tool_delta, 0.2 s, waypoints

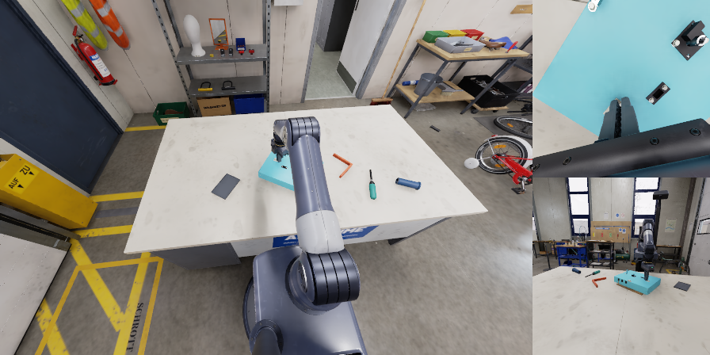R 73 762 682, 0 100 -1, 52 -1 -85, 5. Base. Head -6 54. Camera 843, 0 81 59, 100 0 0

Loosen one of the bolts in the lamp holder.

R500500500500500500496
